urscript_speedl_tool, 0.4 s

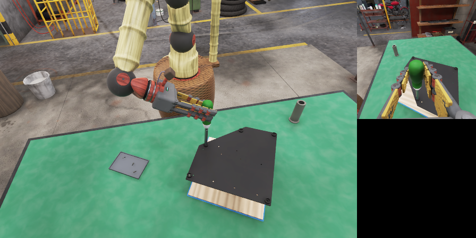R 62 465 513, 88 47 4, 5 -1 -100, 35. Base. Camera 776, -4 70 71, 100 6 0

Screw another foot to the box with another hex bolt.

speedl(in_tool([-0.006, 0.000, 0.002, 0.00, 0.00, 0.00]), a=5)
rq_move(205)
set_base([0.000, 0.000, 0.000])
